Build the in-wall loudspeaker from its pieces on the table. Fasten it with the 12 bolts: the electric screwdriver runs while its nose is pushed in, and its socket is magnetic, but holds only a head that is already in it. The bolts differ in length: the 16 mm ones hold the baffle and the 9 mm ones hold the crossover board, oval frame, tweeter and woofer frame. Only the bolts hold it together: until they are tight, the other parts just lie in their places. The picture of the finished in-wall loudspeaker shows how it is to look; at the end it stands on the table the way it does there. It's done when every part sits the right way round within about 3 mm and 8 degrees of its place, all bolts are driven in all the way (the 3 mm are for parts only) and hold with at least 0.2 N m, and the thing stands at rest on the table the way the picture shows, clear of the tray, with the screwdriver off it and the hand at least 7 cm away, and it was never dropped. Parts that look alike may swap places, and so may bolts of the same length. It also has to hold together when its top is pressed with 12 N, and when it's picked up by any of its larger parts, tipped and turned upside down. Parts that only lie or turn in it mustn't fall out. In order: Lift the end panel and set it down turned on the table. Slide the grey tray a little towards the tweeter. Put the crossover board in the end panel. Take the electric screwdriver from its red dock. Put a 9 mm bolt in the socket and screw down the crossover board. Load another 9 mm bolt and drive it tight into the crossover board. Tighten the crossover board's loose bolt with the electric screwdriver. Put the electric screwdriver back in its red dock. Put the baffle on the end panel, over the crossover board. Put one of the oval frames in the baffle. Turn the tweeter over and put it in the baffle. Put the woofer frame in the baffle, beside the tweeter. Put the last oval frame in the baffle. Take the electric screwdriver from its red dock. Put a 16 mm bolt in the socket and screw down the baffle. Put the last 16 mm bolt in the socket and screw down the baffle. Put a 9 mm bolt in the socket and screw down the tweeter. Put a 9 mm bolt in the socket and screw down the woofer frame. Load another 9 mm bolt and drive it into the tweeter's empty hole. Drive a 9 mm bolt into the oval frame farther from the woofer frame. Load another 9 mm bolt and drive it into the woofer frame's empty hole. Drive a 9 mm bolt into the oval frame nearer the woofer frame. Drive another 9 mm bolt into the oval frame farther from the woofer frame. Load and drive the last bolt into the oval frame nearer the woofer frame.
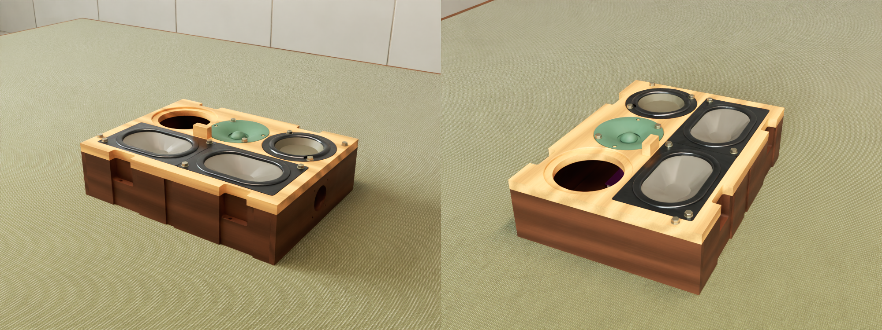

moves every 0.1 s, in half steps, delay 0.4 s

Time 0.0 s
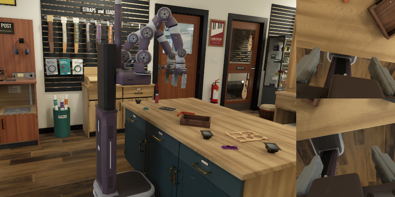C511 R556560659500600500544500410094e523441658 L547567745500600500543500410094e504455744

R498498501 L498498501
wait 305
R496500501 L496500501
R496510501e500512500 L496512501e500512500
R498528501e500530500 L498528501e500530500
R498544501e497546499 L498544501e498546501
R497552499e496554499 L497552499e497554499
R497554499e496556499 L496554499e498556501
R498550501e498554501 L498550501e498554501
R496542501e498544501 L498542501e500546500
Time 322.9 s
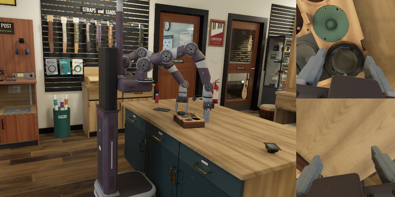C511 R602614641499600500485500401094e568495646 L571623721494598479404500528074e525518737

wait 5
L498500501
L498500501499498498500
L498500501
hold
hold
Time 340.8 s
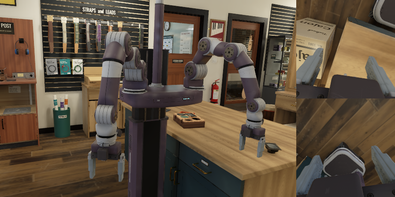C511 R468614443500600501401500515094e473496477 L627617516500600500443500582083e606499543

L570498575500468500500
L573500577500470500500
L573498577501470497500
L573498577501470497500
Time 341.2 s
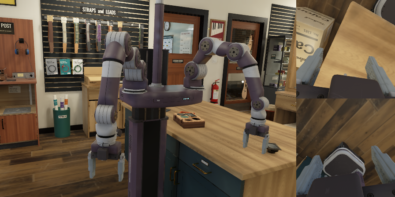C511 R468614443500600501401500515094e473496477 L637617527500600500431500573083e613498550

L573498577501470497500
L573498577502470499500
L573498577502472499500
L571498577502474499500
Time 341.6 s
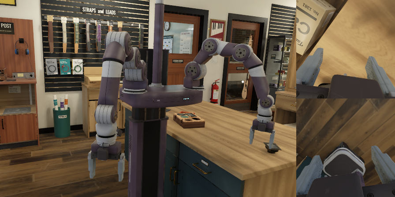C511 R468614443500600501401500515094e473496477 L652617542500600500417500556083e622499560

L571498577501476497500
L570502575501476497500
L566512568499478498500
L553526556500484500500
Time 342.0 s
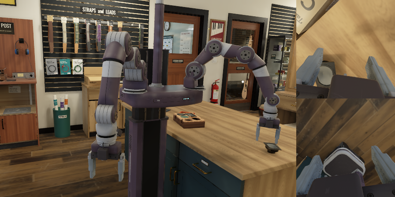C511 R468614443500600501401500515094e473496477 L665617556499600500408500539083e630502571

L533542535502490499500
L515550518
L504544505
L500530500
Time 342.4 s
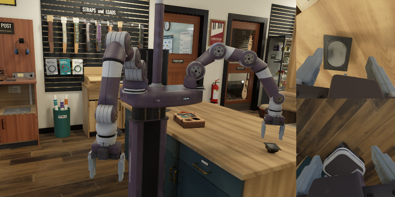C511 R468614443500600501401500515094e473496477 L681618573500600499402500521083e637507580

hold
L498502501499500498500
hold
hold
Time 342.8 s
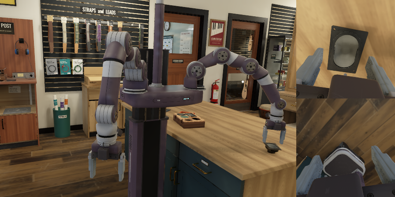C511 R468614443500600501401500515094e473496477 L686626577499600500401499516083e641517583

hold
hold
hold
hold
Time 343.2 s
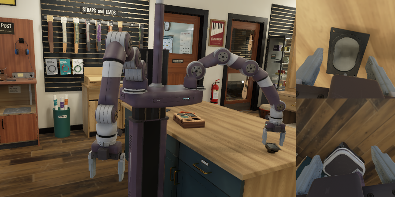C511 R468614443500600501401500515094e473496477 L686629577500600500401500516083e641519583

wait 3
L498500501
L498504501
L501510502
L501512502
L501508502
L498504501
L498502501
hold
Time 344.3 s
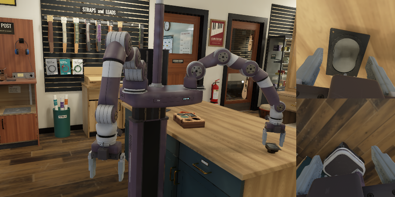C511 R468614443500600501401500515094e473496477 L686630577500600500401500516083e641520583

hold
hold
hold
L498498501499500498494
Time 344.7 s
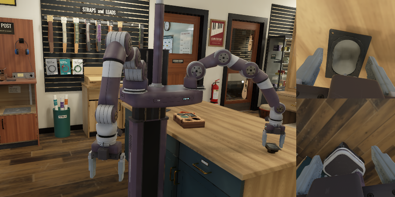C511 R468614443500600501401500515094e473496477 L686632577500600500401500516083e641522583

hold
L499498503500500500494
hold
L498498501500500500494
hold
L500498500500500500494
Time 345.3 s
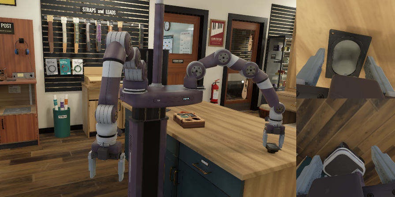C511 R468614443500600501401500515094e473496477 L686632577501600500401501516077e641521583

hold
hold
hold
hold
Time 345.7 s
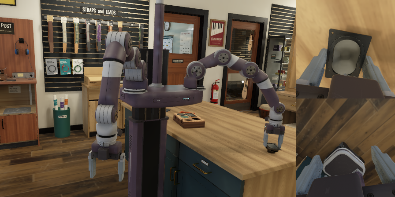C511 R468614443500600501401500515094e473496477 L686632577500600500401500516068e641522583

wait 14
R506498504500498500500 L498492501
R519498513500494500500 L498478501
R537500523500490500500 L494462496
R555500532502486499500 L482448483500502500500
R569500540502482499500 L466444469500504500500
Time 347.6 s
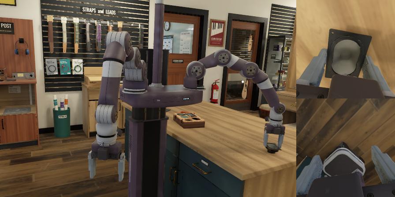C511 R468614443500600501401500515094e473496477 L686632577500600500401500516068e641522583

R581502546502476499500 L452444457500508500500
R591502549502472499500 L442444448499510503500
R594502552502470499500 L439442445499510503500
R596502552495470498500 L439440445501510502500
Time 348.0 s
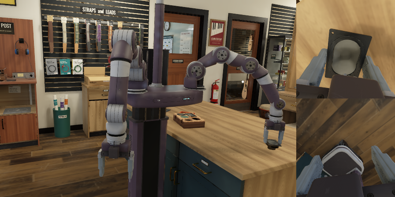C511 R477614448500600501400500507094e478494477 L684625575501600500401501517068e640515582

R596500547481468494500 L437438445501512502500
R598500545470466491500 L437438445499514503500
R596498541462466488500e572498539 L440444447499512503500
R602496539458466483500 L445448451500512500500
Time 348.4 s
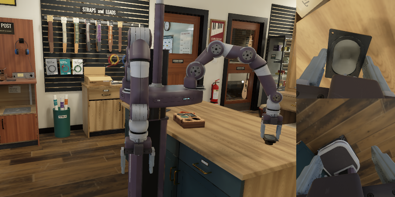C511 R496614458499600501401499487094e492491479 L672613564501600500403501523068e633501576

R603496541459464480500 L454456459500512500500
R602492539460464476500 L466460467499510503500
R603496543461464473500 L471474478499506503500
R604494545462466471500e571554539 L480482486500504500500
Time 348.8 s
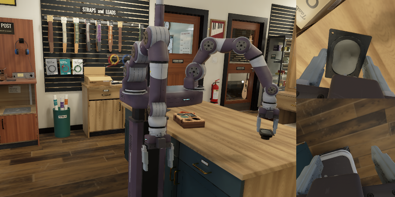C511 R517615467507598479407499464094e508489485 L660602552501600500405501532068e623490570

R603494547464466468500 L489490493500502500500e496494495
R603492549465466465500e564568546
R608490550464466464500 Le509496495
R607494552466468463500
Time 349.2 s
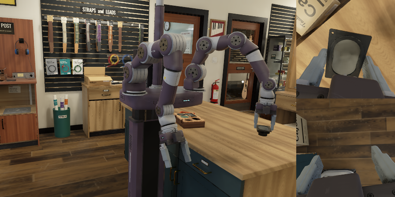C511 R536614474526588460417499444094e524494492 L654596547500600500407501537068e616484567

R607488552470468462500e550574553
R600492552474470460500 Le502502499
R598490551476472460500
R591488549478476461500
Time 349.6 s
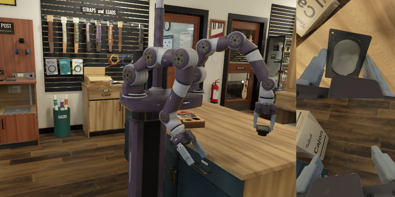C511 R561613485558564449434499425094e539508502 L653595546500600500407500538068e614484567

R576492544481480464500e517564545
R559492537486484471500 Le502502499
R543494528490488478500
R529492516493492486500
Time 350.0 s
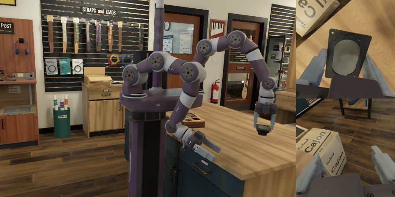C511 R583611495581536454451499413094e549522513 L653595546500600500408500538068e615482567

hold
hold
hold
hold
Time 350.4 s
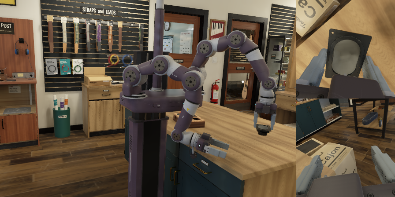C511 R595610502590516460459500409094e552533521 L653595546500600500408500538068e615482567

R498498501
hold
hold
hold
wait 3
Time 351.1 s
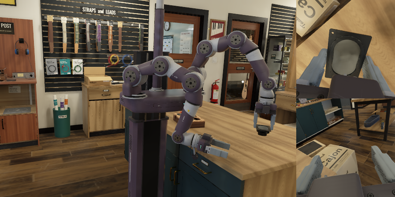C511 R596610502591514461460499408094e553534521 L653595546500600500408500538068e615483567

B500499502
B498494513
B496487531
B494480548
B493475558
B492473562
B492474559
B494479548
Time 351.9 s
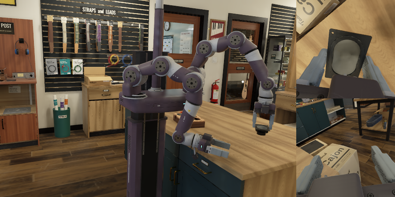C511 R597610505592514464464499407094e553534522 L653595551500600500406500534068e613483570

B496487532
B498494516
B498497515
B495495529
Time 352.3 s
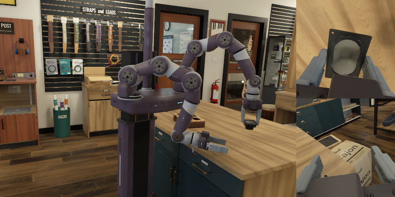C511 R598610517597514480480499402094e552534526 L644595571500600500402501518068e603483584

B492492547
L491492503 B490489559
B490488563
B491489558
